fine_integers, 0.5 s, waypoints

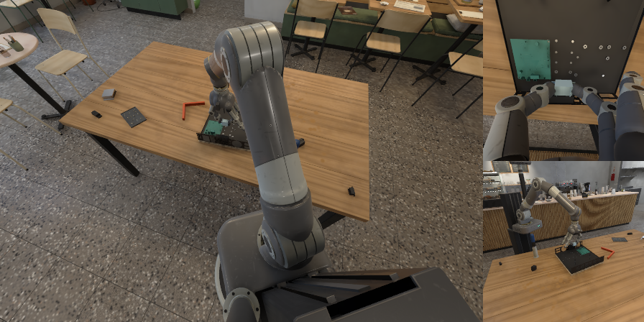R 664 46 124, -1 -2 -100, -49 -87 2, 24, tips 0 -25 176, 30 106 171, 0 22 178, -30 106 171. Base. Head -15 58. Camera 7 139 800, 51 -14 -85, -26 -97 0
66424,4555,12437,30199,-7862,-133,2403,0,-2507,17560,3034,10634,17129,0,2226,17809,-3034,10632,17131,0,0,0,-2644,10138

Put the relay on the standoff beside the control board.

66424,4555,8937,30191,-7893,-143,919,0,-2006,17424,3034,11199,16696,0,1429,17532,-3034,11196,16698,-12,0,-2,-2671,10142
